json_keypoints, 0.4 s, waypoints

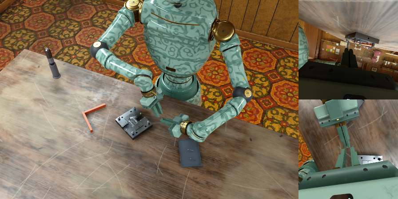R 508 75 121, 10 41 -91, 97 -23 0, 15. L 510 102 78, -19 -92 -35, 98 -20 0, 2. Base. Camera 1304 407 1279, -57 -27 -77, -41 91 -2
{"right": {"points": [496.7, 25.7, 229.9, 491.4, 78.7, 121.0, 525.5, 70.7, 121.1]}, "left": {"points": [532.9, 212.3, 119.8, 520.9, 100.0, 77.8, 499.7, 104.4, 77.8]}, "base": [0.0, 0.0, 0.000]}

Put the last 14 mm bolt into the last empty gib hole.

{"right": {"points": [493.9, 31.1, 231.5, 488.8, 84.3, 122.6, 522.9, 76.5, 122.8]}, "left": {"points": [532.9, 212.0, 119.8, 520.2, 99.9, 77.8, 500.3, 104.0, 77.9]}, "base": [-0.1, -0.2, 0.000]}
